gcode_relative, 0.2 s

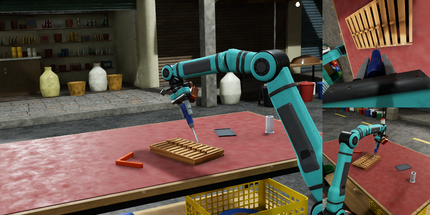R 764 147 166, -46 -4 -88, 88 11 -47, 35. Base. Camera -666 1140 532, 85 -50 -19, -52 -85 -5

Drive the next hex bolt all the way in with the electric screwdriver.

G91 G1 X-9.0 Y-1.1 Z11.6 A0.6 B-6.1 C0.0 S25.3
